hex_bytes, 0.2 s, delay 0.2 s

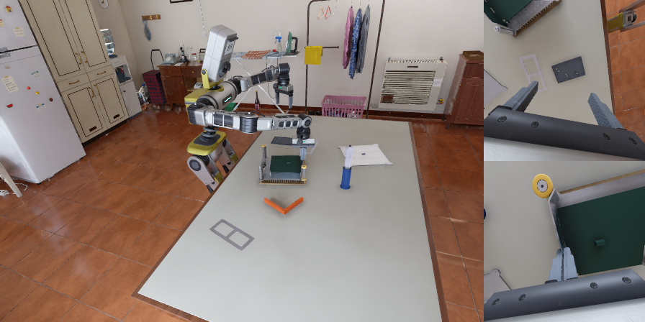R 251 776 1267, 0 100 0, -99 0 15, 1. L 198 601 1615, 0 100 0, -60 -1 80, 97. Base. Camera 873, -5 52 85, 100 9 0

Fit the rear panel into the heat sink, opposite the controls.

7FD7F97F37E7801803FFF7DE7C78478028016721E6800800800
